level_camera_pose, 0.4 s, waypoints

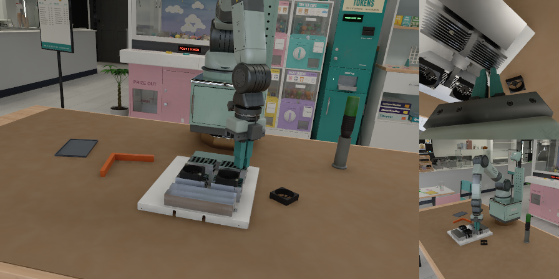R 109 347 829, 0 100 0, 84 0 54, 10. Camera 428, 2 33 94, 100 -7 0
R527587457500600500584500554010

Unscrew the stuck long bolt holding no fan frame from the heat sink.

R527587457500600500600500500010
